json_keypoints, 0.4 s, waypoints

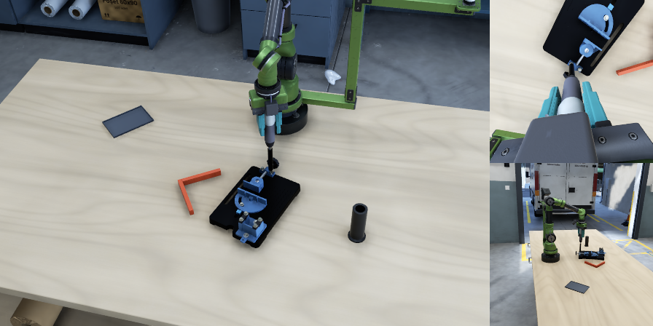R 290 30 210, 3 2 -100, 43 -90 0, 34. Camera 1487 334 1287, -68 -22 -70, -26 97 -5
{"arm": {"points": [286.1, 27.7, 329.6, 278.5, 54.6, 209.8, 302.2, 5.6, 209.6]}}

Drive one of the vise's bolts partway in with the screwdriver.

{"arm": {"points": [286.0, 27.6, 327.7, 285.9, 39.0, 207.8, 294.6, 20.9, 207.8]}}
